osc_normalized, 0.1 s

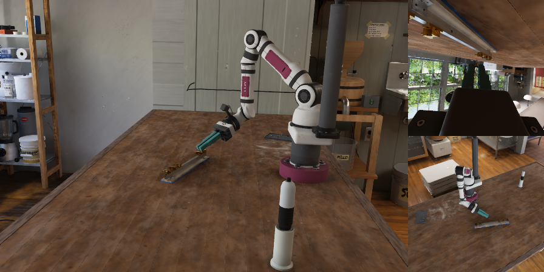R 374 -26 79, 67 59 -45, -66 75 0, 6. Camera 251 1308 470, 8 -96 -25, -100 -9 2

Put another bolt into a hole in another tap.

[0.078, 0.121, -0.006, 0.039, -0.053, -0.054, 0.91]
